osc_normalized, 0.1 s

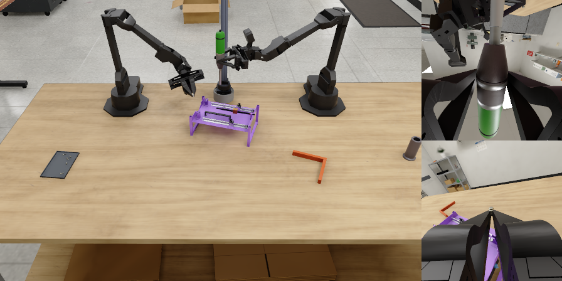R 263 -133 182, 90 32 -28, 28 -94 -20, 2. L 183 -28 302, 24 -97 5, 97 24 0, 36. Camera 1519 -42 956, -78 -1 -63, -1 100 -1

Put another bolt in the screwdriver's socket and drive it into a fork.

[-0.123, 0.083, -0.011, -0.036, -0.050, 0.147, 1.00, 0.000, 0.000, 0.000, 0.000, 0.000, 0.000, 0.21]
